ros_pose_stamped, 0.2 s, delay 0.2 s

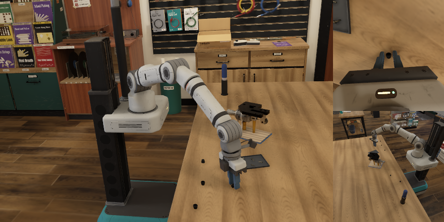R 543 -542 17, 8 4 -100, 55 -84 1, 24. Base. Camera 529 -1617 758, -19 91 -38, 98 18 -7
pose: {position: {x: 0.5426, y: -0.5420, z: 0.0174}, orientation: {x: -0.958, y: -0.285, z: -0.044, w: 0.010}}
gripper: {position: 0.0245}
base: {forward: 0.0000, left: 0.0000, turn_left: 0.000}

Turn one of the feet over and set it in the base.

pose: {position: {x: 0.5416, y: -0.5424, z: 0.0147}, orientation: {x: -0.958, y: -0.285, z: -0.044, w: 0.010}}
gripper: {position: 0.0004}
